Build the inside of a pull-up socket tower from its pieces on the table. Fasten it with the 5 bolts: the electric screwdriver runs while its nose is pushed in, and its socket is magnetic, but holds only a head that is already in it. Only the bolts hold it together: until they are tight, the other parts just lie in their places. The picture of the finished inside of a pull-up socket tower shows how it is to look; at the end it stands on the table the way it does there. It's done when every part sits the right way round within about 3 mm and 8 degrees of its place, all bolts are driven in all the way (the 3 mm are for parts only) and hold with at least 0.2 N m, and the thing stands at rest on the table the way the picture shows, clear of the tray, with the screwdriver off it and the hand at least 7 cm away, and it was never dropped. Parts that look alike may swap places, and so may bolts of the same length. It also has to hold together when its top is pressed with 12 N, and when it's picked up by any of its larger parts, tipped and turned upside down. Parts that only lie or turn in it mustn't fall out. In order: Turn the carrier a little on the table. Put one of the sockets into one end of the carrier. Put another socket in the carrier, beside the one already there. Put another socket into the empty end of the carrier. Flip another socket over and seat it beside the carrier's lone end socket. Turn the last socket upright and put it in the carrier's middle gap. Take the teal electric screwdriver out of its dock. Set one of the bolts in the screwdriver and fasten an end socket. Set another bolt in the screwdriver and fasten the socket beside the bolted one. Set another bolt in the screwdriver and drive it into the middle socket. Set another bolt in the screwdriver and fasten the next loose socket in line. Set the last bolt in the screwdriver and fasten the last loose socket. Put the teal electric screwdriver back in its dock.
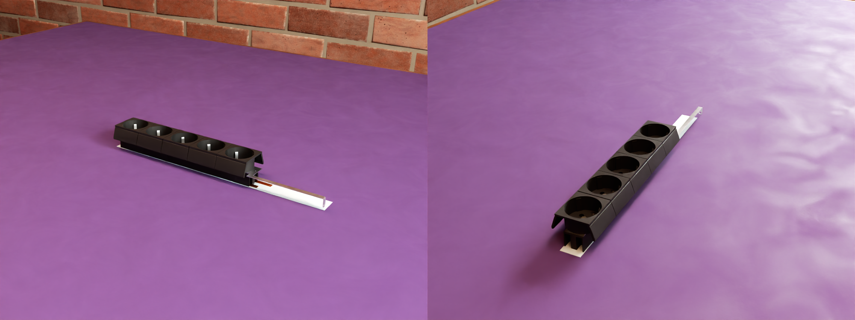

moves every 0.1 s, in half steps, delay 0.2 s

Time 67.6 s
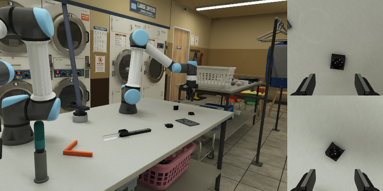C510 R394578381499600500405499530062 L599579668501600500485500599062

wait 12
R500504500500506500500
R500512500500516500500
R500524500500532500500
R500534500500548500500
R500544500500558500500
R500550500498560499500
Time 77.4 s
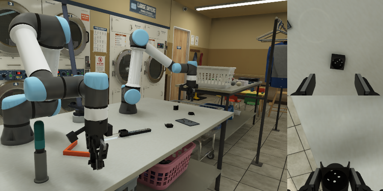C510 R465591421499600501441499581045 L599579668501600500485500599062

R552498576
R546498577
R541500579
R538500581
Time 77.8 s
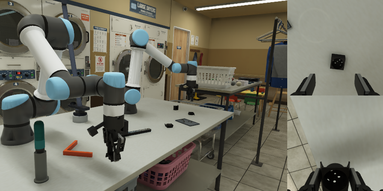C510 R477591437500600501442499582045 L599579668501600500485500599062

R536500582502502501500
R530502587
R526502592
R522500592
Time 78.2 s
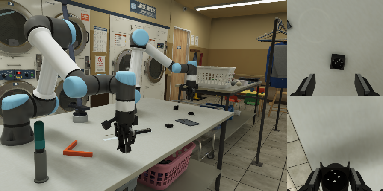C510 R485591454500600501443499582045 L599579668501600500485500599062

R518500593500502500500
R513500594
R510498597
R506498602
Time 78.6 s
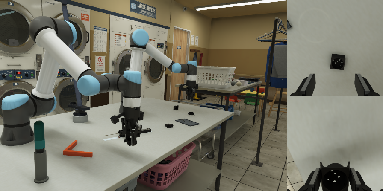C510 R490591475499600501443499582045 L599579668501600500485500599062

R501500605
R497500606502502501500
R494498609
R490498610
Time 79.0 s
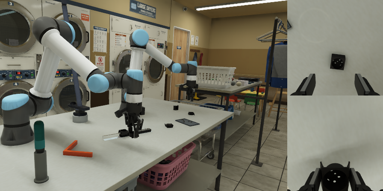C510 R491591496499600501444499583045 L599579668501600500485500599062

R484502614
R483506612
R482510601502502501500
R486514581
